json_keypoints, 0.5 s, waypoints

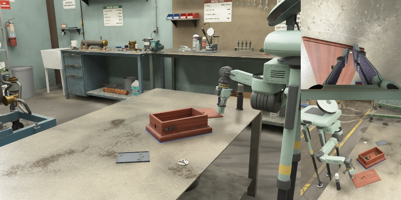R 580 -361 792, 10 10 -99, -84 55 -3, 12. Base. Camera -55 1309 1359, 55 -79 -27, -82 -57 -3
{"arm": {"points": [568.0, -372.9, 911.1, 593.1, -369.9, 792.7, 566.0, -352.3, 791.9]}, "base": [0.0, 0.0, 0.000]}

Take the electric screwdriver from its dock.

{"arm": {"points": [565.0, -382.9, 965.6, 592.8, -385.6, 846.8, 557.9, -359.0, 846.1]}}
